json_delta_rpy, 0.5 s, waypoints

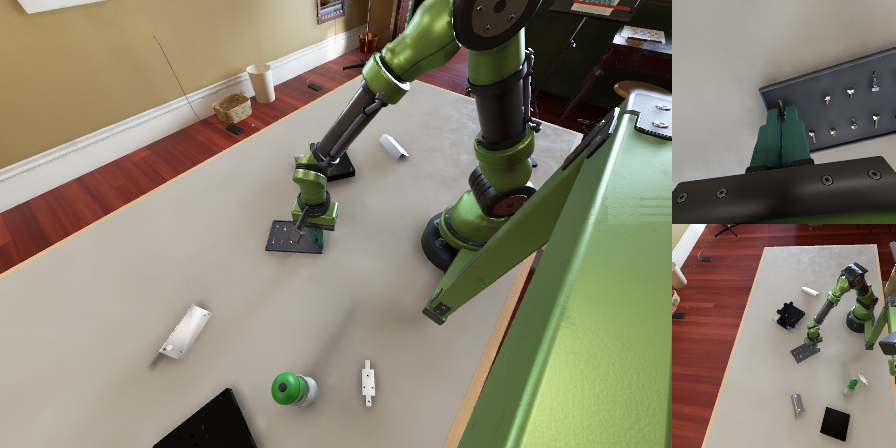R 281 218 21, 1 0 -100, 86 50 1, 6. Camera 28 444 537, 38 -45 -81, -76 -65 0

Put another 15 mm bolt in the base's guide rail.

{"arm": {"position": {"x": 0.1, "y": 0.1, "z": -0.2}, "rotation": {"roll": 0.0, "pitch": -0.1, "yaw": 0.0}, "grip": 0.03}}
